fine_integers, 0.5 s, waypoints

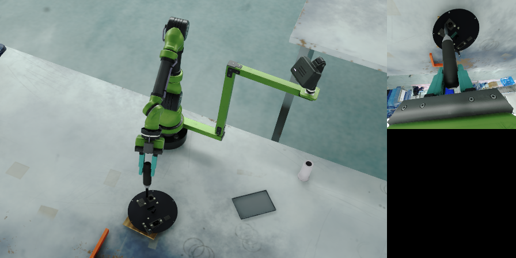R 349 68 963, 55 17 -81, -28 96 1, 31. Camera 1297 494 2383, -64 -19 -75, -37 92 9
34863,6773,96327,-3602,25014,1247,3077

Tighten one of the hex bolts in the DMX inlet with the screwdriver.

34961,6813,96514,-3612,25131,1247,36
